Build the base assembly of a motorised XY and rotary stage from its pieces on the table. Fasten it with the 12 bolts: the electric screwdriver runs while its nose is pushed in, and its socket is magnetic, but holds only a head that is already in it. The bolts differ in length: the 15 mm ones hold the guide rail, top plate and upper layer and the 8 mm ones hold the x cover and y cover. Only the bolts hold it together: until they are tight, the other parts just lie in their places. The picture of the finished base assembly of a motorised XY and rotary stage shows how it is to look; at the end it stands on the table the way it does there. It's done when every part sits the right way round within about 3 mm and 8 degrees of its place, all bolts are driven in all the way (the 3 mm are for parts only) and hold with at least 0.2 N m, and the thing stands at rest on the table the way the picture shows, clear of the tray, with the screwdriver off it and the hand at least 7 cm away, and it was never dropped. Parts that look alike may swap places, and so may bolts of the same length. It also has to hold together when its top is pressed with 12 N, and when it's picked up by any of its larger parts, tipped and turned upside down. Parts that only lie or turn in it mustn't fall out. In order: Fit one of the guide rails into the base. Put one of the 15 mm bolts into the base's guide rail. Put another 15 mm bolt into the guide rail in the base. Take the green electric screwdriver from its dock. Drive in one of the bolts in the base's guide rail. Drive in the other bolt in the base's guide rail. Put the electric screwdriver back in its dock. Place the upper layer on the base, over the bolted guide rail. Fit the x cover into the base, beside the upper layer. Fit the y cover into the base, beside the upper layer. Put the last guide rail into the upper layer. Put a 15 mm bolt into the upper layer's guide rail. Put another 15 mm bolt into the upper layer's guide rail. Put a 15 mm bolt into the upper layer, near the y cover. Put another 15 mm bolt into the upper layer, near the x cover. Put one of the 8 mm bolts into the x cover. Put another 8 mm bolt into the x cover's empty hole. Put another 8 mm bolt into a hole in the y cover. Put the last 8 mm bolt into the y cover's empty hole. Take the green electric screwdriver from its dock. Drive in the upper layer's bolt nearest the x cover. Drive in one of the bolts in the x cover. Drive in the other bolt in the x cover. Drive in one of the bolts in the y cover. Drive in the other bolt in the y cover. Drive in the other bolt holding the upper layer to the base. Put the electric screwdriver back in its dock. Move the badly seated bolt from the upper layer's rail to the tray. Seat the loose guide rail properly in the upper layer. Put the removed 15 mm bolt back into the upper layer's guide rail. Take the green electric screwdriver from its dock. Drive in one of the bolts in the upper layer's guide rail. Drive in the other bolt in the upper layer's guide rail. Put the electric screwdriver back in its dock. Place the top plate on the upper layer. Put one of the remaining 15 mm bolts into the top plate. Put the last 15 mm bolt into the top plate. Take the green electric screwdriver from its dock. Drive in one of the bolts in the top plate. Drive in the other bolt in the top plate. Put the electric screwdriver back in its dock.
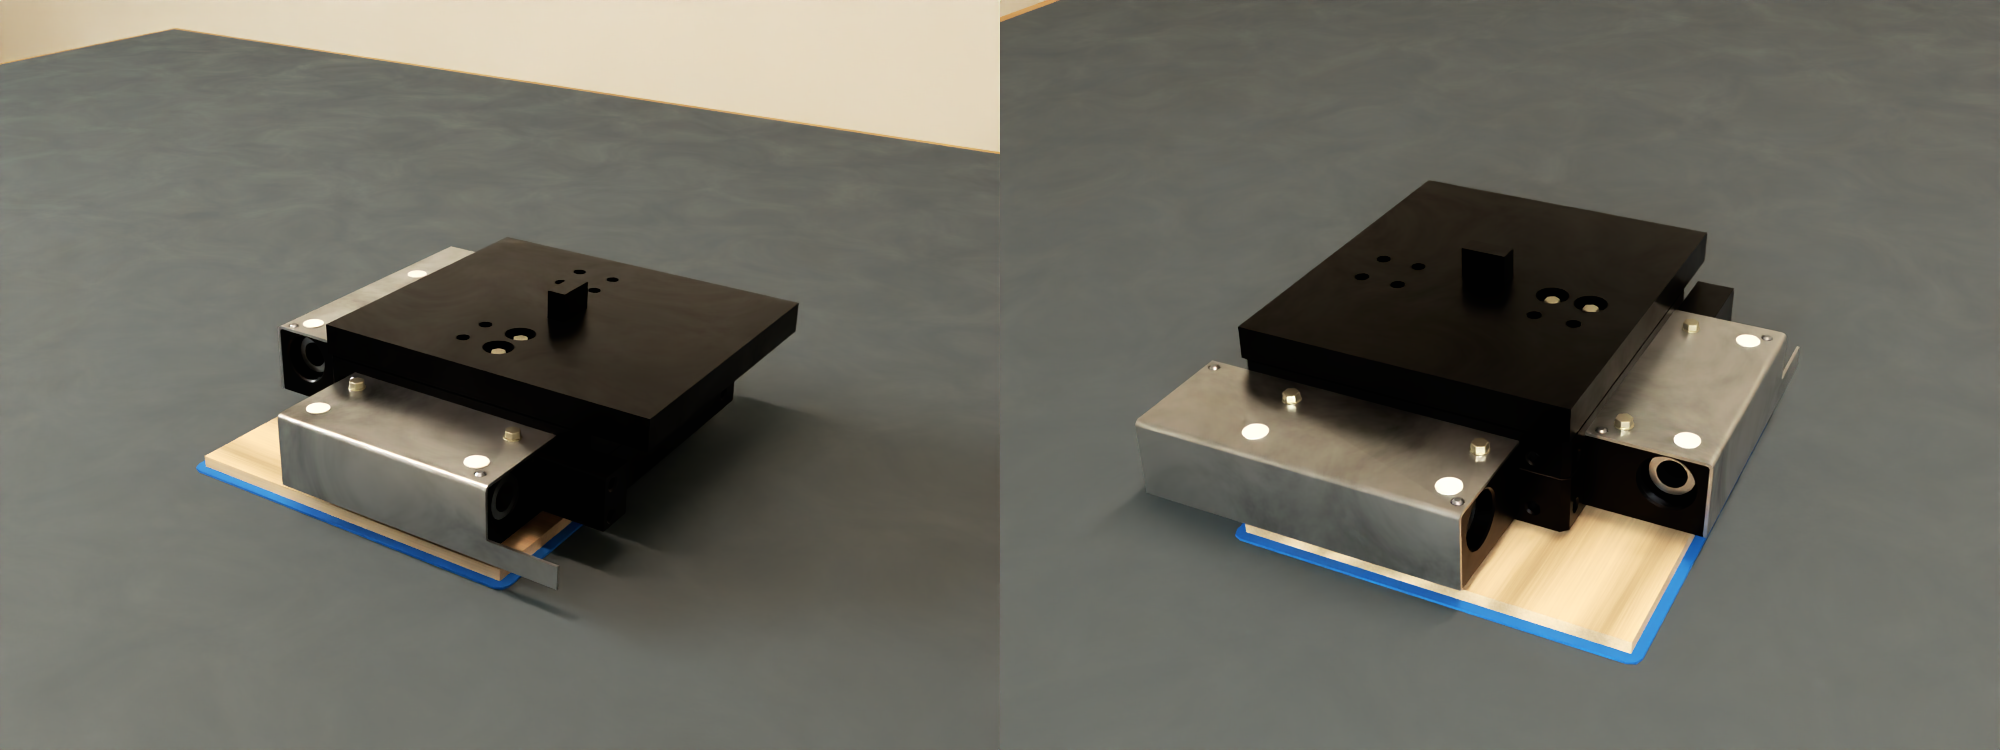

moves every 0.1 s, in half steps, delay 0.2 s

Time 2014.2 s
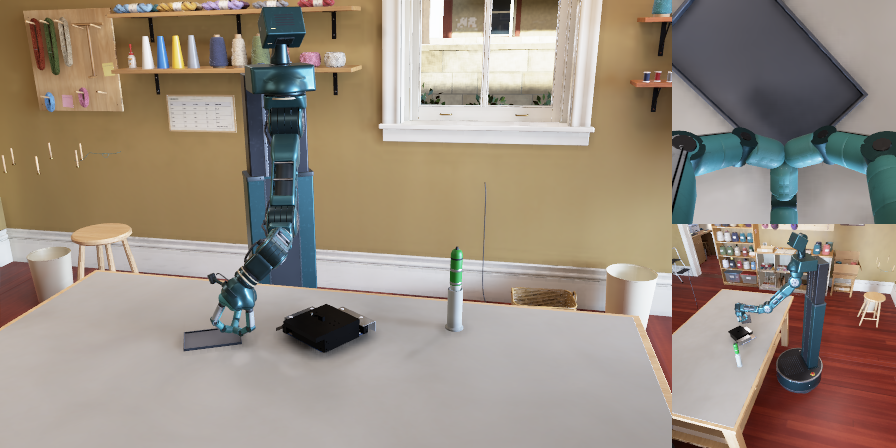C518 R428690619478597514588513546000t500492637i508505637m493504635e458636685

Ri493499495
Ri493499495
Ri493499495
R502506501i493499495
R503514499i493499495
R503520497i493499495
R503518497i493499495
R505516498i493499495
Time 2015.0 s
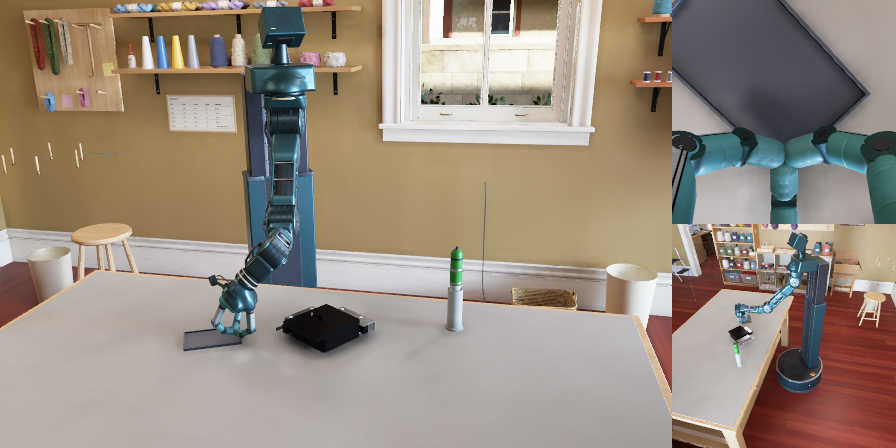C518 R429692619478597514588513546000t500492637i508505637m493504635e459636685

R505512498i493499495
R505506498i493499495
R504504499i493499495
R505502498i493499495
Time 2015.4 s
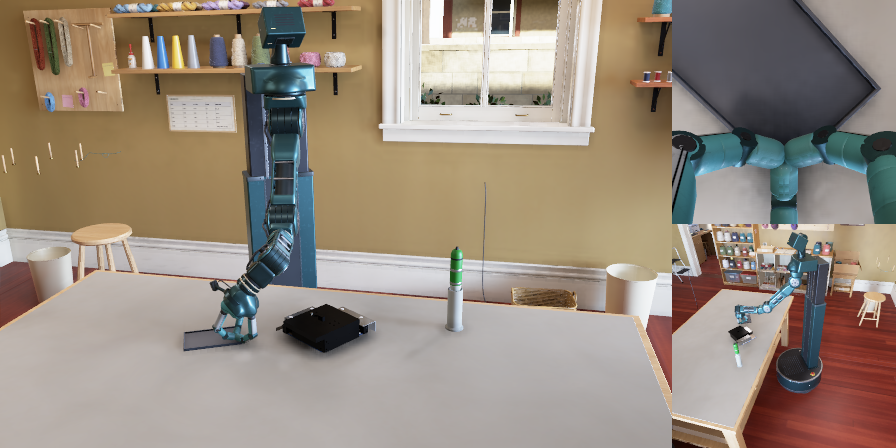C518 R430695618478597514588513546000t500492637i508505637m493504635e459635684

R506500496i493499495
R506498496i493499495m501500500
R503496497i493499495
R503496497497500497500i493499495m502499499
